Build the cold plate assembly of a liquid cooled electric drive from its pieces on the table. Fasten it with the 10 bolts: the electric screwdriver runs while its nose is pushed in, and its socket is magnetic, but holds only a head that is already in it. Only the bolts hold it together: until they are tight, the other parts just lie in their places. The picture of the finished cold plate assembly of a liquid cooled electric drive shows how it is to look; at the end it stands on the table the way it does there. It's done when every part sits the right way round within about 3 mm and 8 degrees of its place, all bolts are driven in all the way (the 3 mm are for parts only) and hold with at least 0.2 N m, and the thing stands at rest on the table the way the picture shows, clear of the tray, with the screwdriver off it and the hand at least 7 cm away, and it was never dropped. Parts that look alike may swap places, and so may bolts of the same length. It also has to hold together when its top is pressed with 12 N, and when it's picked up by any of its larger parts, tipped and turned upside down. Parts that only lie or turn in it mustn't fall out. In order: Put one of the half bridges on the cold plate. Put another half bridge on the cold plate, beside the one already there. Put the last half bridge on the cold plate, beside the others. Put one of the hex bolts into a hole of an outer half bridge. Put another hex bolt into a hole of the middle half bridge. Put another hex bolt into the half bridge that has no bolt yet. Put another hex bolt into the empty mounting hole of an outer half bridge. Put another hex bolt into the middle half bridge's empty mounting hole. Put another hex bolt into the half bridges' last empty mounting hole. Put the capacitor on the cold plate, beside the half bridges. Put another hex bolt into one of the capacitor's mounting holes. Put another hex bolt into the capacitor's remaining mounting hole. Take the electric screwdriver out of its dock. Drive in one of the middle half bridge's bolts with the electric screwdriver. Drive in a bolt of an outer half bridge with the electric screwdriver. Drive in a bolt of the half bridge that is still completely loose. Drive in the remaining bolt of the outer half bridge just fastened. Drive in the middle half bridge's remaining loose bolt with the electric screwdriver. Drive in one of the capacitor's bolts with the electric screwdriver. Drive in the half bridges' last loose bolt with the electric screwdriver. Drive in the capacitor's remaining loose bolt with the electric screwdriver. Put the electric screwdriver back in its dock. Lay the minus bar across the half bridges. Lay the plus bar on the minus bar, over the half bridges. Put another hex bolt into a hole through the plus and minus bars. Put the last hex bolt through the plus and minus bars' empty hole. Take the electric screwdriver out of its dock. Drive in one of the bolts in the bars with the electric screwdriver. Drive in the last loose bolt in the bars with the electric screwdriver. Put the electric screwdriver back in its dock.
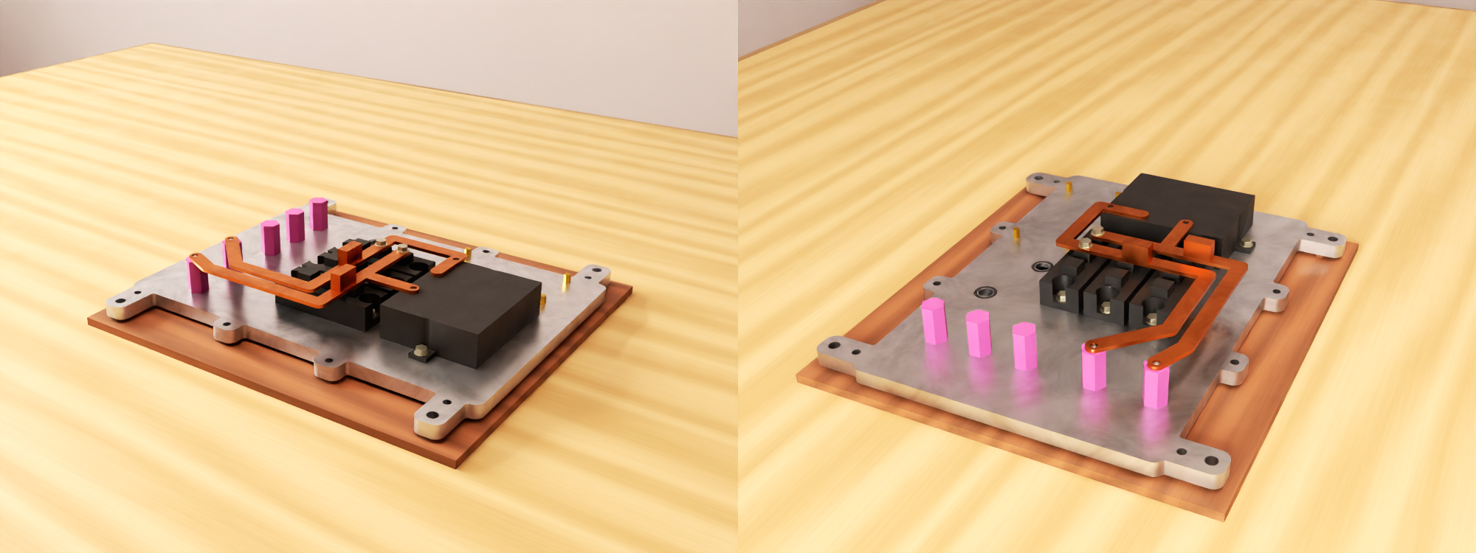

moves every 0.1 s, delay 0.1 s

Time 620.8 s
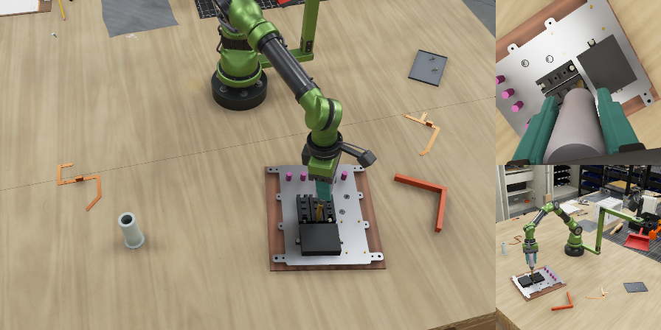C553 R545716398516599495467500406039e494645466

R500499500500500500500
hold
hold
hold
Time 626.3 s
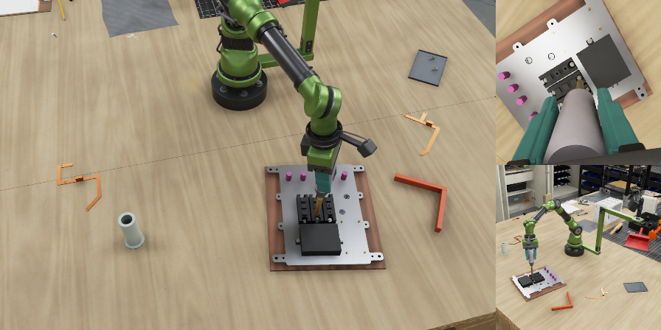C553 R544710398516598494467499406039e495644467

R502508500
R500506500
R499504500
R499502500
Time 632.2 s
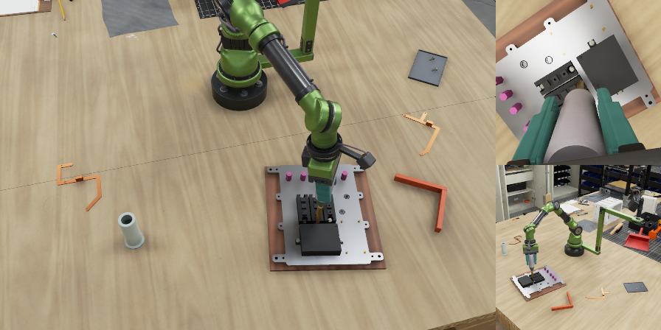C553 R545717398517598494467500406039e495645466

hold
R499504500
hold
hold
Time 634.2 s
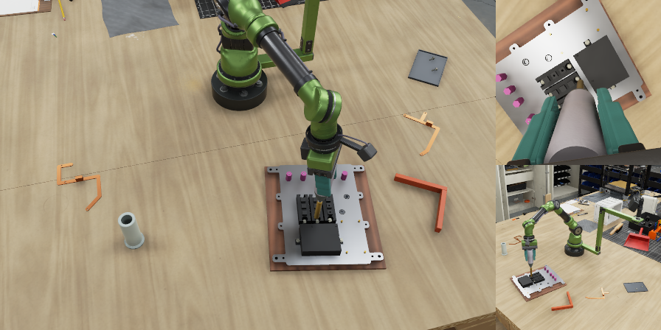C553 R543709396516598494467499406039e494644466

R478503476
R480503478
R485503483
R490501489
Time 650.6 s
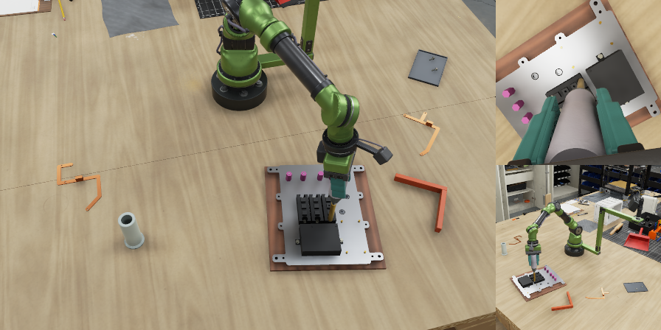C553 R552715399516598494467499406038e499646465

R500505500
R500505500
R500506500
R500506500
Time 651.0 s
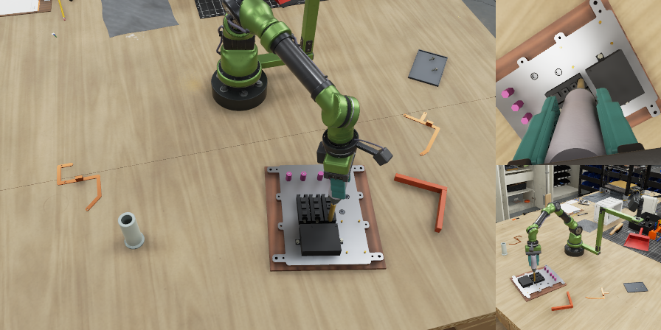C553 R553716399516599494467499406038e499646465

R499505500
R499504500
hold
R500505500
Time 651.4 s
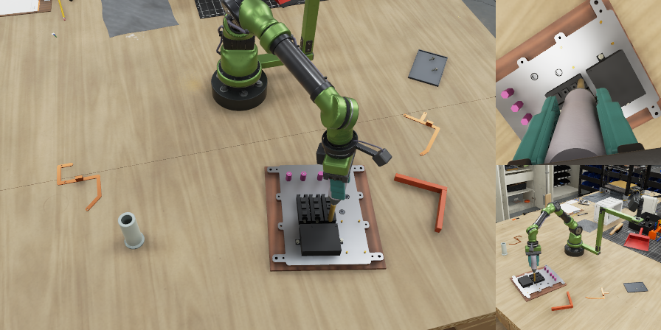C553 R552716399516598494467500406038e499646465

hold
hold
hold
hold
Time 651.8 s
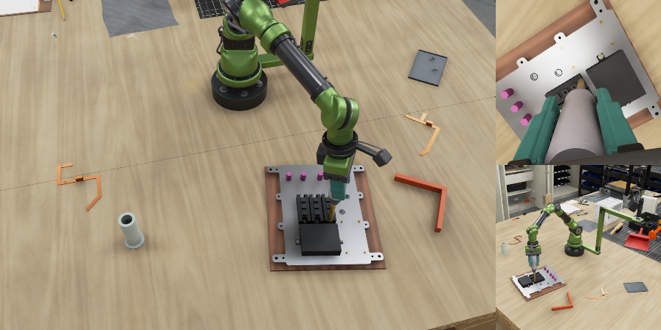C553 R553716399516598494467499406038e499646465

R500504500
hold
hold
R500504500
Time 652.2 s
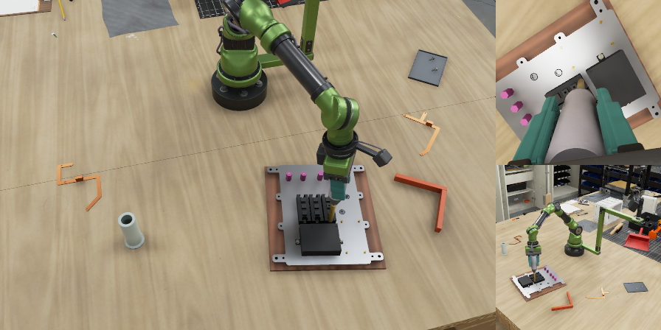C553 R553716399516599494467499406038e499646465

R499504500
hold
R499504500
R500504501e496502497
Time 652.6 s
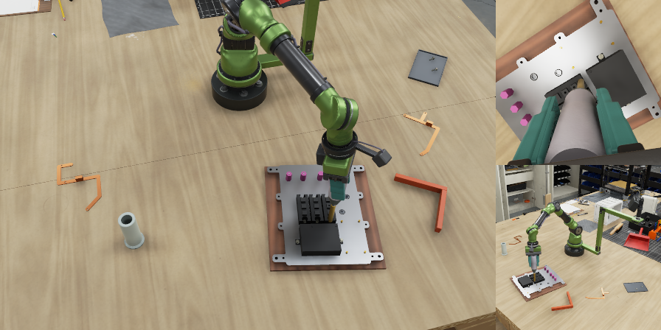C553 R552717399516598494467499406038e499646465

hold
hold
hold
R499504500
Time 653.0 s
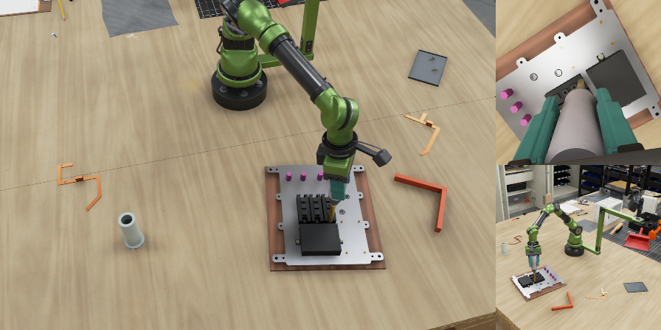C553 R553717399516598493467499406038e498646464

hold
R500504500
R500504501
hold
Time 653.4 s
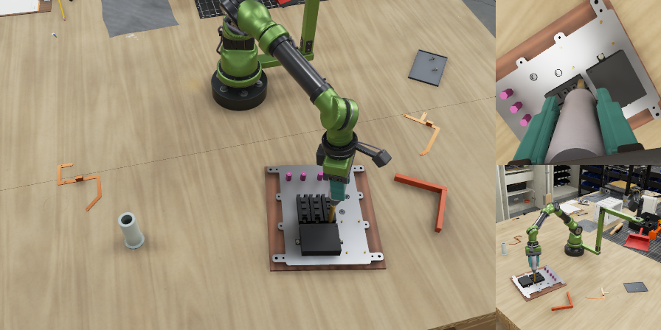C553 R553717399516598494467499406038e498647464

R499504500
R499504500
hold
hold
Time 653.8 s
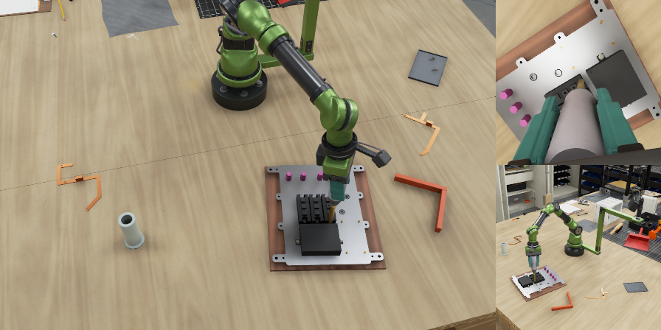C553 R552717399516598493467499406038e498647464

hold
R499504500
hold
hold
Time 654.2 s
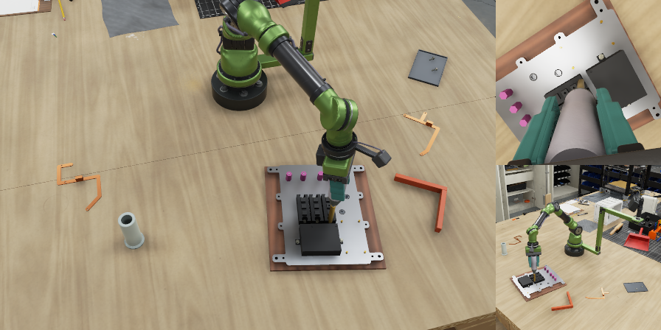C553 R552717399516598494467499406038e498647464

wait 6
R499503500
R499502501
R499498501
R499492501
R500485500
R501477498
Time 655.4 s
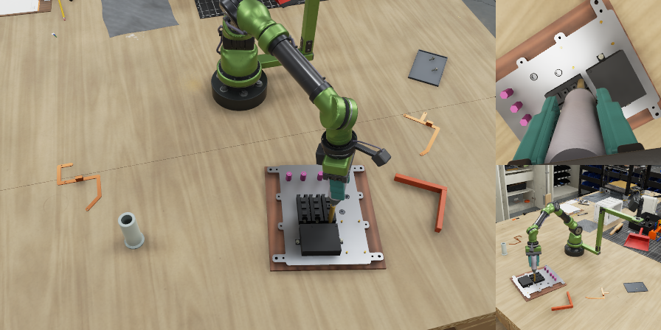C553 R552716399517598493467499406038e497646465

R504478492
R507486485
R509496479501500501500
R511502475
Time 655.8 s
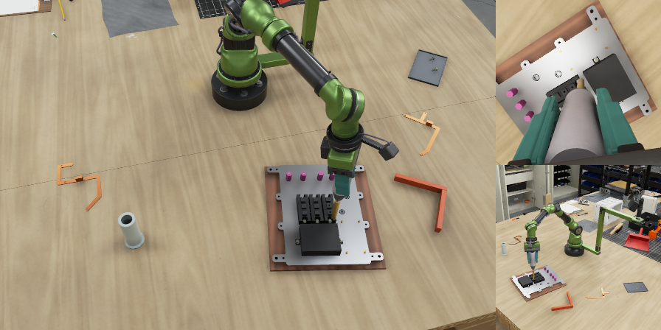C553 R554708396516599494467500406038e501648463

R510504476500500501500
R507503482
R505501489
R502500494500500501500
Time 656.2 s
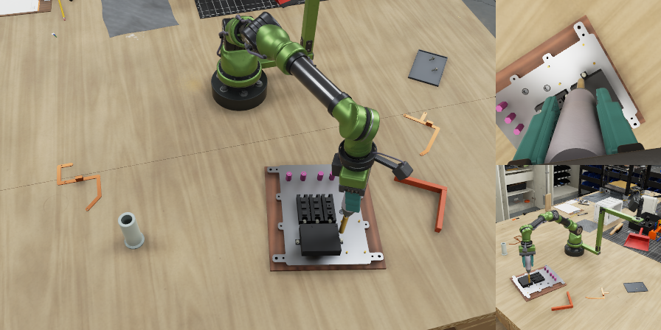C553 R558710386515599495467500406038e509658456

hold
hold
hold
hold
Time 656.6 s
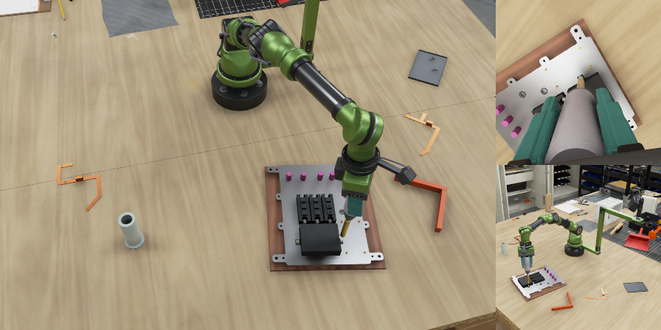C553 R559710385514599495467500406038e512661455

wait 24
R501502500
R502504500
R502505501
R501505501
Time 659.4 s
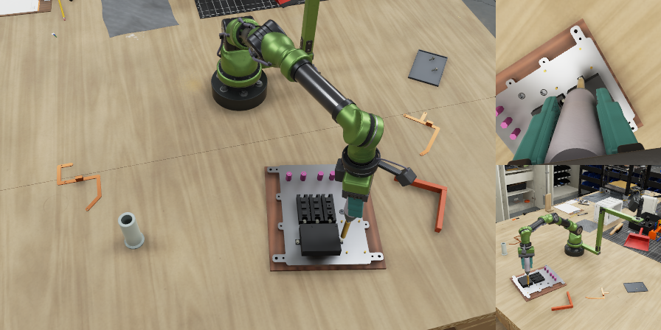C553 R559711385514599495467500406038e512661454

R499505501
R498503501
R499502500
R499502500
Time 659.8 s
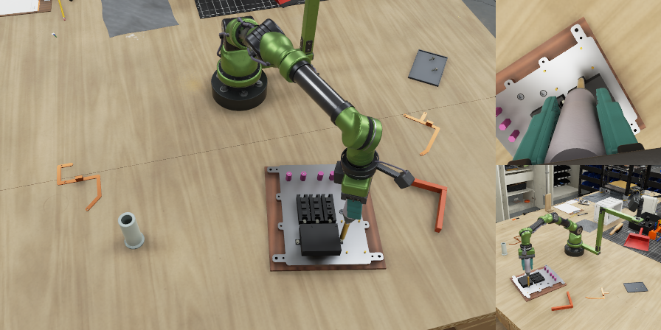C553 R559714385514599495467500406038e511661455

R499503500
R500503500
R501503500
R500503499
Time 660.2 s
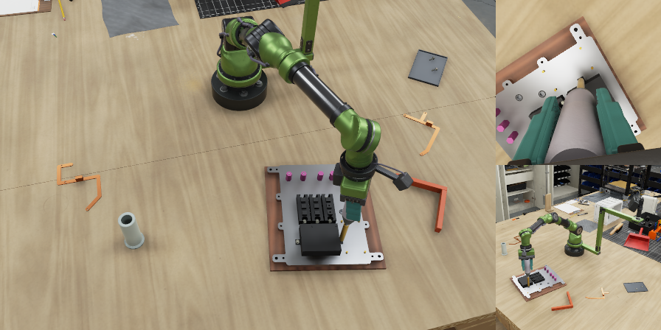C553 R559715385514599495467500406038e510661454

R500505499
R500506500
R500506500
R500504500
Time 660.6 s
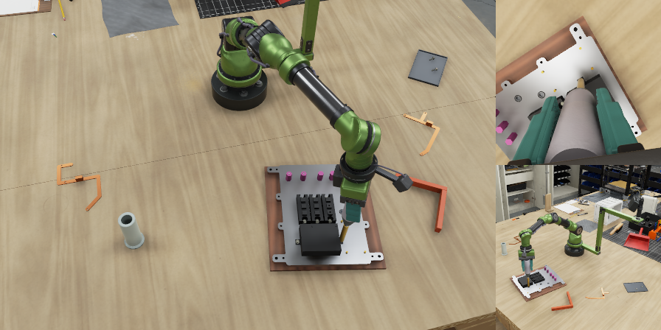C553 R559716385514599495467500406038e510661454

R500505500
hold
hold
hold
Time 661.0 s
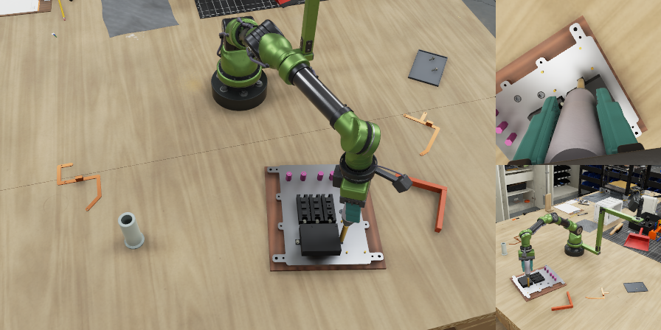C553 R559717385514599495467500406038e510661454

hold
R500504499
hold
R500504500
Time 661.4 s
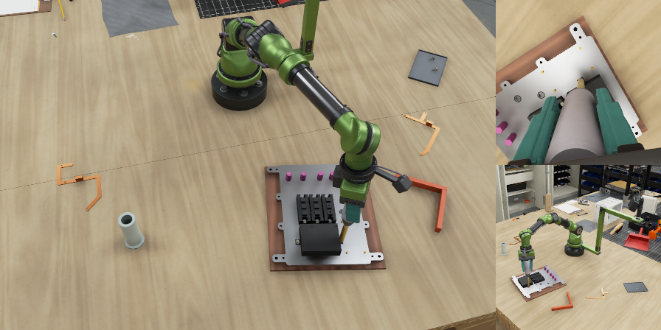C553 R559717385514599495467500406038e510661454

hold
hold
R500504500
hold
